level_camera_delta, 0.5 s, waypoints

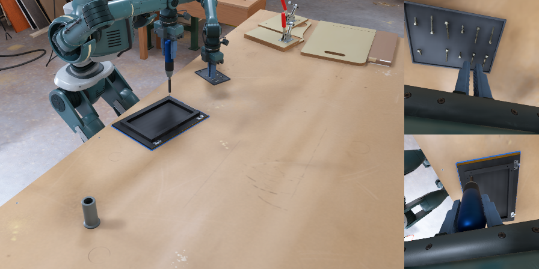R -113 761 1619, -1 100 -1, 78 0 -63, 35. L 61 959 1827, 0 100 0, 53 0 -85, 9. Base. Camera 991, 1 58 82, 100 -2 0

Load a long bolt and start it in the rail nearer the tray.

R506510506502500499465 L506518504500500500501 B500500500
